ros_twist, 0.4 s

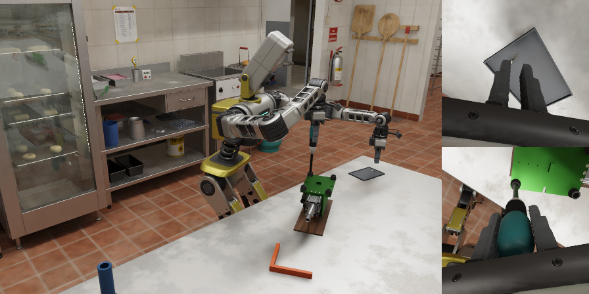R 375 -97 279, 0 0 -100, 49 -87 0, 34. L 570 333 65, 0 0 -100, 23 -97 0, 14. Base. Camera 799 -1554 798, -47 81 -35, 86 51 -1

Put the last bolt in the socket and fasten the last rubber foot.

right_twist: {linear: {x: 0.000, y: 0.000, z: -0.008}, angular: {x: 0.00, y: 0.00, z: 0.00}}
right_gripper: {position: 0.025}
left_twist: {linear: {x: 0.000, y: 0.000, z: 0.000}, angular: {x: 0.00, y: 0.00, z: 0.00}}
left_gripper: {position: 0.014}
cmd_vel: {linear: {x: 0.000, y: 0.000}, angular: {z: 0.000}}
